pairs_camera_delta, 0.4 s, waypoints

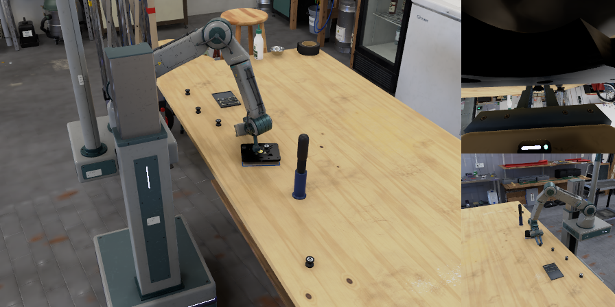R 50 -92 1974, -26 7 96, -95 19 -27, 23. Base. Camera 1006, -1 -84 -54

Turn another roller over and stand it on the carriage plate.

position x=+0 y=-6 z=-5 rotation rx=-0.5 ry=+0.5 rz=+0.3 grip=-23 | base forward=+0 left=+0 turn_left=+0.0
